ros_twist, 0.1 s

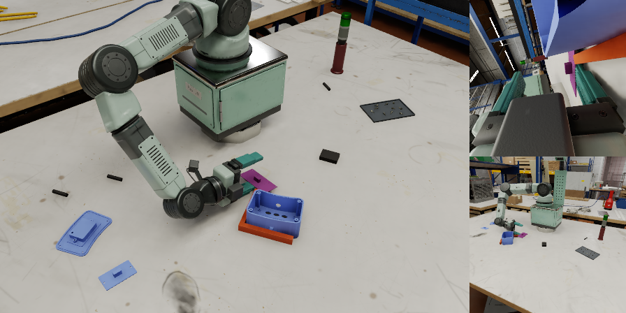R 255 -129 57, -5 99 -16, 1 -16 -99, 80. Camera 875 -688 816, -59 48 -65, 63 78 0

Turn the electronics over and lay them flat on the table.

twist: {linear: {x: -0.019, y: 0.009, z: 0.000}, angular: {x: 0.00, y: 0.00, z: 0.00}}
gripper: {position: 0.080}
